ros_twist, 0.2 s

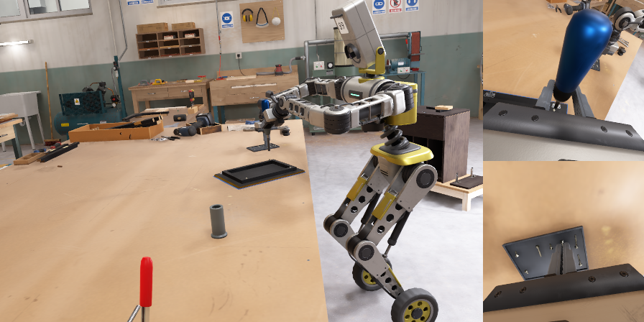R 367 -495 15, 0 0 -100, -99 -17 0, 2. L 457 -141 184, 22 -82 -53, -96 -26 1, 34. Base. Camera 937 1622 521, -19 -95 -26, -97 22 -8

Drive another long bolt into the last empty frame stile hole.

right_twist: {linear: {x: 0.000, y: 0.000, z: 0.000}, angular: {x: 0.00, y: 0.00, z: 0.00}}
right_gripper: {position: 0.004}
left_twist: {linear: {x: 0.000, y: 0.000, z: 0.000}, angular: {x: 0.00, y: 0.00, z: 0.00}}
left_gripper: {position: 0.024}
cmd_vel: {linear: {x: 0.000, y: 0.000}, angular: {z: 0.00}}
